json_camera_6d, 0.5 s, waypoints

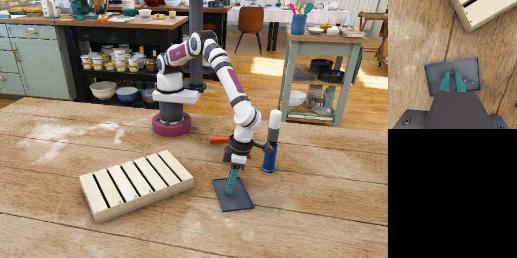R 109 179 911, -14 87 48, 7 -47 88, 12. Camera 1376, 0 -88 -47
{"arm": {"position": [0.109, 0.179, 0.911], "rotation": [-0.988, -0.155, -0.007, 0.068, -0.473, 0.879], "gripper": 0.012}}

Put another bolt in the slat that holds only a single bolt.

{"arm": {"position": [0.110, 0.191, 0.917], "rotation": [-0.987, -0.161, 0.009, 0.085, -0.472, 0.878], "gripper": 0.012}}
